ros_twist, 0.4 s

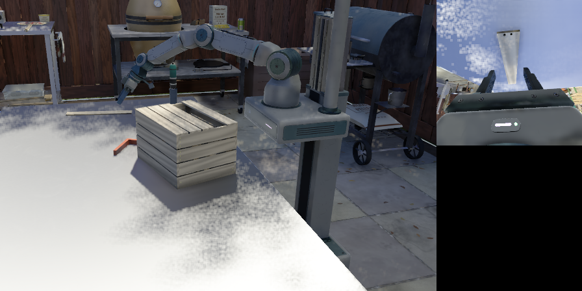R 657 -532 67, 57 -8 -82, 16 99 1, 62. Base. Camera 855 1555 662, -30 -88 -37, -95 31 2

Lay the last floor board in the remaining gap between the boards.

twist: {linear: {x: 0.006, y: 0.008, z: -0.097}, angular: {x: 0.00, y: 0.00, z: 0.00}}
gripper: {position: 0.062}
cmd_vel: {linear: {x: 0.000, y: 0.000}, angular: {z: 0.000}}
